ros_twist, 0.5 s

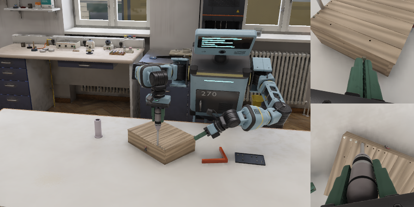R 615 -292 990, 0 0 -100, -9 -100 0, 33. L 540 -100 868, -7 -79 -62, -92 29 -27, 2. Base. Camera 2054 -68 1643, -92 -15 -37, -17 99 1

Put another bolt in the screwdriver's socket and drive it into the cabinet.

right_twist: {linear: {x: 0.000, y: 0.000, z: 0.000}, angular: {x: 0.00, y: 0.00, z: 0.00}}
right_gripper: {position: 0.000}
left_twist: {linear: {x: 0.009, y: -0.133, z: -0.005}, angular: {x: -0.18, y: 0.55, z: 0.35}}
left_gripper: {position: 0.000}
cmd_vel: {linear: {x: 0.000, y: 0.000}, angular: {z: 0.000}}
